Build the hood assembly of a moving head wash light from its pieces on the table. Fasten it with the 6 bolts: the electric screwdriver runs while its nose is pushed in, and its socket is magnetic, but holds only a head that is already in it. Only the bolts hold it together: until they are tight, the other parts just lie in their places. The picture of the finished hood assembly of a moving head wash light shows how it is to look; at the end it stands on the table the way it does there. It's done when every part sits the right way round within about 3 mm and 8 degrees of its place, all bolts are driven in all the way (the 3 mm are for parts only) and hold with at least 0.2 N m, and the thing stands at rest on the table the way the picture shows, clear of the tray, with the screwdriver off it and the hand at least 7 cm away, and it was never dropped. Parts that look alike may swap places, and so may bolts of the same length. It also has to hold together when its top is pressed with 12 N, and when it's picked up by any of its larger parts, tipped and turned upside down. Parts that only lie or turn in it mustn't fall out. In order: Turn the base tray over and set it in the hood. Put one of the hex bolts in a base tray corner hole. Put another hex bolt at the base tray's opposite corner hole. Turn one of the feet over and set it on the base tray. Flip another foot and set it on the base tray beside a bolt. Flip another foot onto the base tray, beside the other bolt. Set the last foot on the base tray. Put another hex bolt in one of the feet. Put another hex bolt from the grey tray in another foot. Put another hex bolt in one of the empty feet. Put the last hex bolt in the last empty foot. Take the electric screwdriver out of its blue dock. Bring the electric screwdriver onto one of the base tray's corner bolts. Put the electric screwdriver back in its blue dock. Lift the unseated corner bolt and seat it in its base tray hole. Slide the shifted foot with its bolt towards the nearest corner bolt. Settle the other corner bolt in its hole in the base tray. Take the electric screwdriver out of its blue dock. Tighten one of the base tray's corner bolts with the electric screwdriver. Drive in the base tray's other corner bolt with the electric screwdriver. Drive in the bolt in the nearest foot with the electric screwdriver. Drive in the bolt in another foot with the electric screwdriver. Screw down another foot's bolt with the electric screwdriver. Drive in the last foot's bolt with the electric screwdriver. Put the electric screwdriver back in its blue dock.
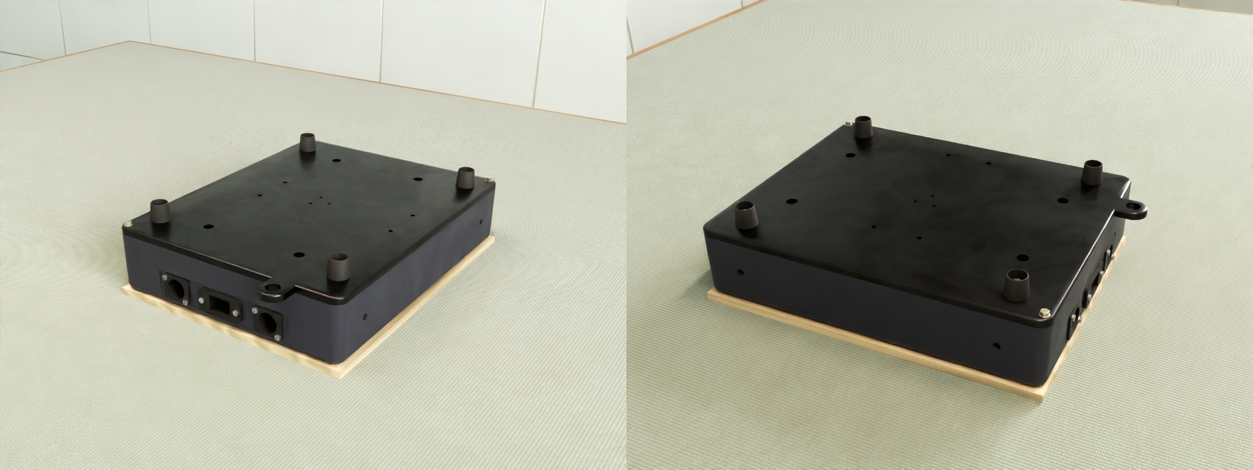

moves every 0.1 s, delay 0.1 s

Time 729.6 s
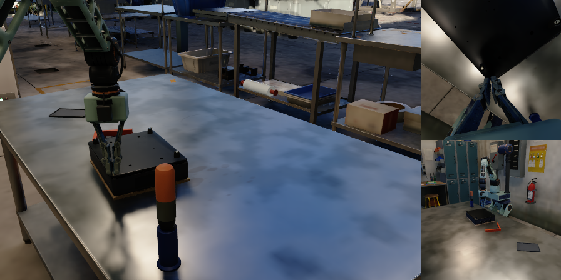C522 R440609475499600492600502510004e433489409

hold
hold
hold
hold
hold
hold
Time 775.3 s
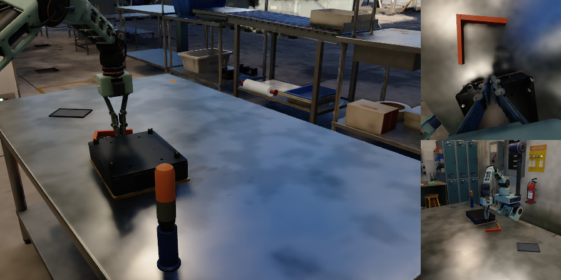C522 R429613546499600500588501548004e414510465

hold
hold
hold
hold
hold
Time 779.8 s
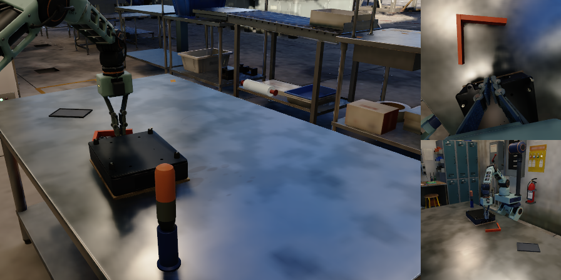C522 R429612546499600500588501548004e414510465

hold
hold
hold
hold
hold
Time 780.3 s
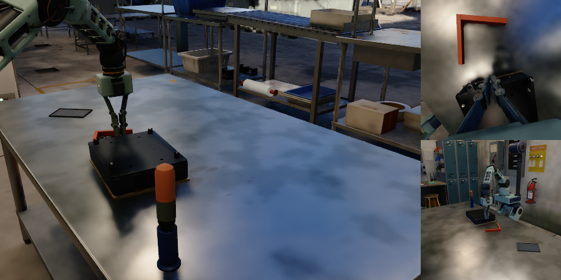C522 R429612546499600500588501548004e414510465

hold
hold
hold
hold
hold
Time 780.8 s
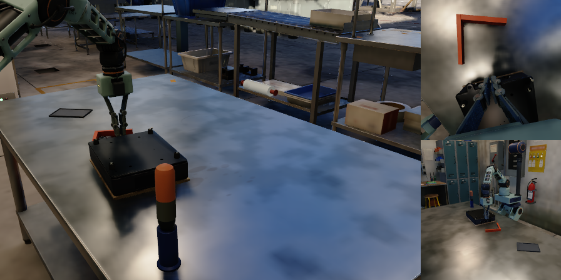C522 R429612546499600500588501548004e414510465

hold
hold
hold
hold
hold
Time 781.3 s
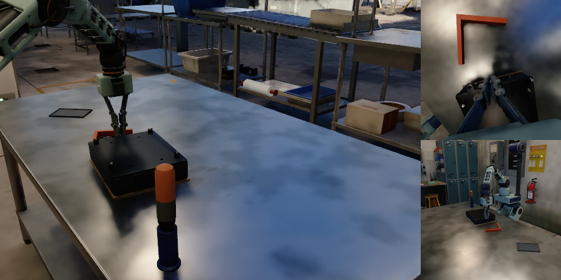C522 R429612546499600500588501548004e414510465

hold
hold
hold
hold
hold
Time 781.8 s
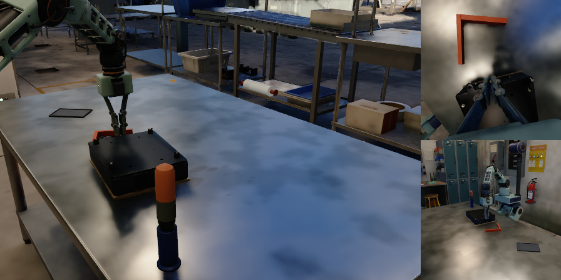C522 R429612546499600500588501548004e414510465

hold
hold
hold
hold
hold
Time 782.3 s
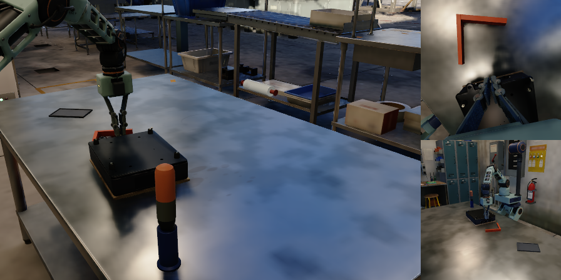C522 R429612546499600500588501548004e414510465

hold
hold
hold
hold
R500500499
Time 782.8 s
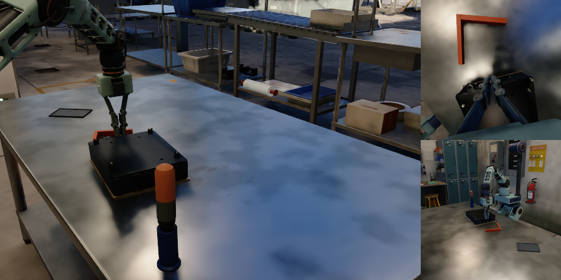C522 R429612546499600500588501548004e414510465

hold
hold
R501500499
hold
R501500498
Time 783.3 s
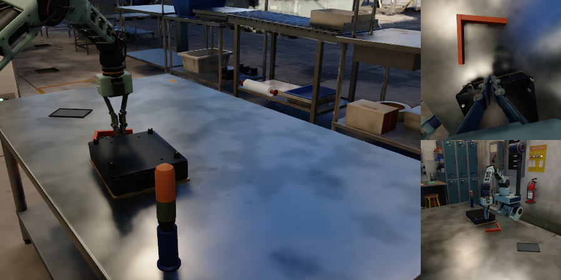C522 R429612545499600500588501548004e414510465

hold
hold
hold
hold
hold
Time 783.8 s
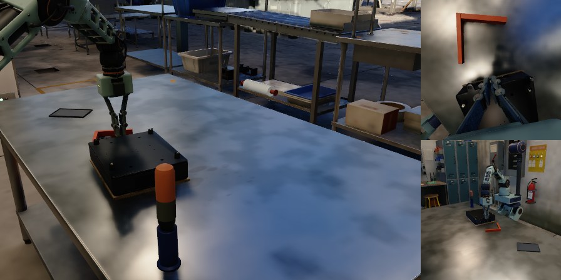C522 R429612545499600500588501548004e414510465

hold
hold
hold
hold
R500499500
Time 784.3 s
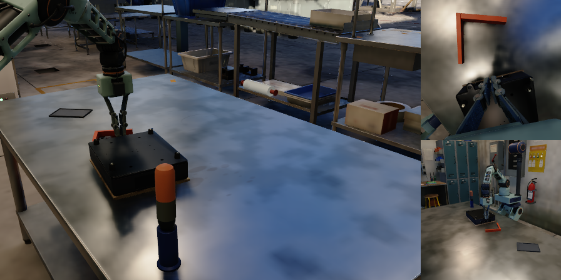C522 R429612545499600500588501548004e414510465

hold
hold
hold
hold
hold
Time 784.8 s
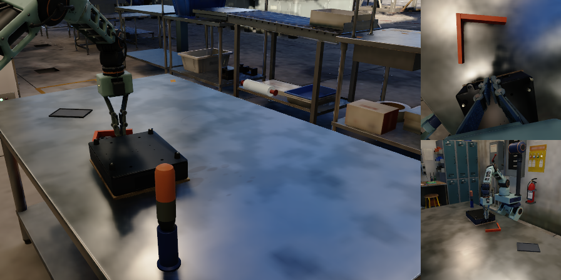C522 R429612545499600500588501548004e414510465

hold
hold
hold
hold
hold
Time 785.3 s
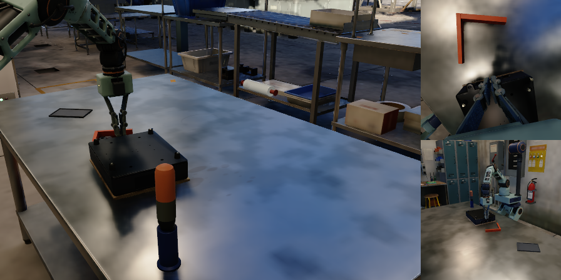C522 R429612545499600500588501548004e414510465

hold
hold
hold
hold
hold
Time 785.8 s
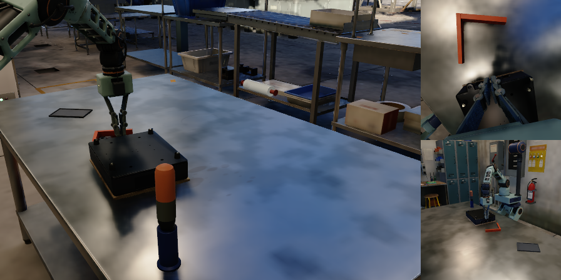C522 R429612545499600500588501548004e414510465

hold
hold
hold
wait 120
R500500501
R499499503
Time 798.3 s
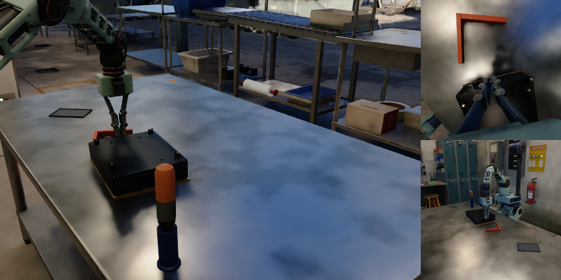C522 R429612545499600500588501548004e414510465

R497498503
R497493503
R499488504
R499484504
R498483503
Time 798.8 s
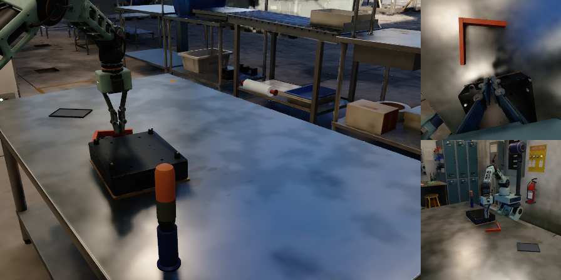C522 R429609547499600500588501548004e413509465

R499484502
R500489501
R500494501
hold
hold
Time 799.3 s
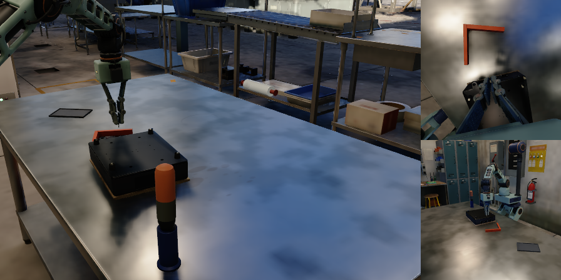C522 R428602548499600500588501548004e412508464

hold
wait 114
R500499497500499500500
R501496491500496500500
R503492482499491500500
R505488473499486500500
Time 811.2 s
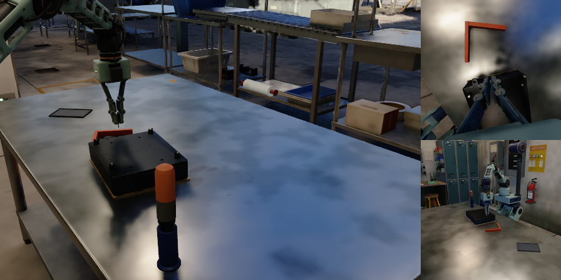C522 R428601545499600500585501552004e412506463

R506486464499481500500
R506485456499477500500
R506487452498475499500
R507489449498474499500
R507493450498474499500
